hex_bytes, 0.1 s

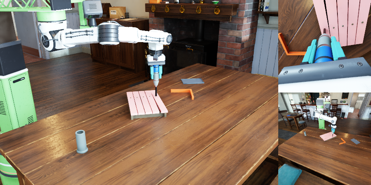R 82 465 1441, 0 100 0, -99 0 -12, 35. Base. Camera 625, -1 36 93, 100 3 0

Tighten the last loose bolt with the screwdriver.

800800800800800800FFD800800800
